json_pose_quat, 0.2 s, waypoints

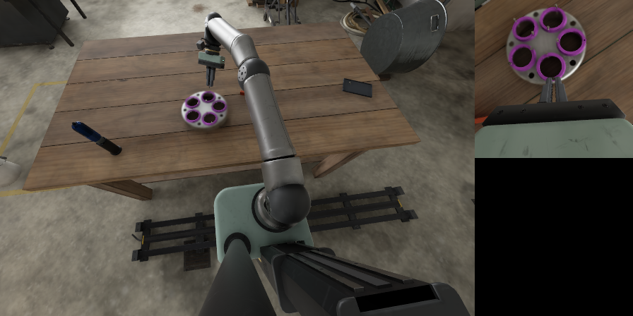R 643 190 75, -51 25 -82, 50 87 -5, 6. Base. Camera -9 142 631, 40 -5 -91, -13 -99 0
{"arm": {"position": [0.643, 0.190, 0.075], "rotation": [0.292, -0.252, -0.921, -0.054], "gripper": 0.006}, "base": [0.000, 0.000, 0.000]}

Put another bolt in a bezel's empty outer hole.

{"arm": {"position": [0.643, 0.191, 0.068], "rotation": [0.291, -0.252, -0.921, -0.053], "gripper": 0.000}, "base": [0.000, 0.001, 0.000]}
